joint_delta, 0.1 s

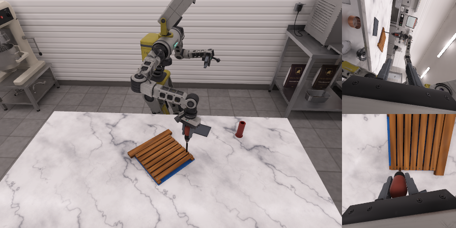R joints 53 88 -60 89 -99 85 111, 354 -566 176, -4 -14 -99, -94 34 -1, 32. L joints -10 33 5 115 123 -80 -165, 309 142 238, 0 -100 1, 0 1 100, 40. Torso joints 434. Base. Camera 524 -1324 987, -25 72 -65, 95 32 -1

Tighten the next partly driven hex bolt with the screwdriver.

R514494515490498530491468 L500500500500500500500500 B500500500
